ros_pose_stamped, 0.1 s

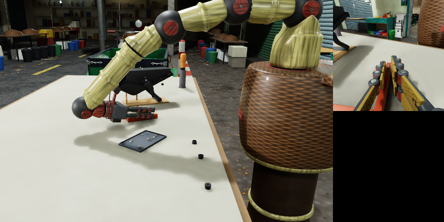R 564 -96 34, -79 -57 -23, -58 81 0, 12. Base. Camera 467 990 400, 2 -95 -31, -100 -2 1
pose: {position: {x: 0.5637, y: -0.0958, z: 0.0337}, orientation: {x: 0.240, y: -0.745, z: 0.190, w: 0.592}}
gripper: {position: 0.0125}
base: {forward: 0.0000, left: 0.0000, turn_left: 0.000}

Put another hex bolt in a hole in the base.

pose: {position: {x: 0.5641, y: -0.0958, z: 0.0340}, orientation: {x: 0.240, y: -0.745, z: 0.191, w: 0.592}}
gripper: {position: 0.0000}
